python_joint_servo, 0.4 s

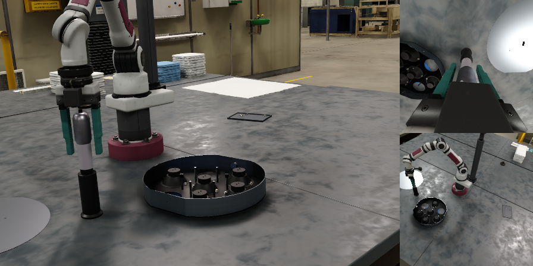R joints 46 33 89 -18 67 -18, 304 -320 153, 0 0 -100, -73 -69 0, 50. Camera 1169 -741 435, -73 63 -27, 66 75 -5
arm.servo_j([0.810, 0.585, 1.562, -0.319, 1.166, -0.314])
arm.gripper.move(0.050)

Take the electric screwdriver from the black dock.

arm.gripper.move(0.000)
